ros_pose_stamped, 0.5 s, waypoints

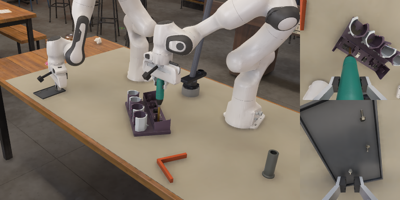R 532 -520 23, 1 -1 -100, -26 -97 0, 14. L 398 120 221, 2 0 -100, -1 -100 0, 36. Camera 1479 1068 888, -65 -61 -46, -70 72 4
right_pose: {position: {x: 0.5322, y: -0.5198, z: 0.0228}, orientation: {x: 0.992, y: -0.130, z: 0.003, w: 0.002}}
right_gripper: {position: 0.0141}
left_pose: {position: {x: 0.3977, y: 0.1200, z: 0.2206}, orientation: {x: -1.000, y: 0.003, z: -0.010, w: 0.001}}
left_gripper: {position: 0.0359}

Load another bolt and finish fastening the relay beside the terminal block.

right_pose: {position: {x: 0.5324, y: -0.5200, z: 0.0164}, orientation: {x: 0.992, y: -0.130, z: 0.004, w: 0.002}}
right_gripper: {position: 0.0099}
left_pose: {position: {x: 0.3974, y: 0.1209, z: 0.2207}, orientation: {x: -1.000, y: 0.003, z: -0.010, w: 0.003}}
left_gripper: {position: 0.0262}
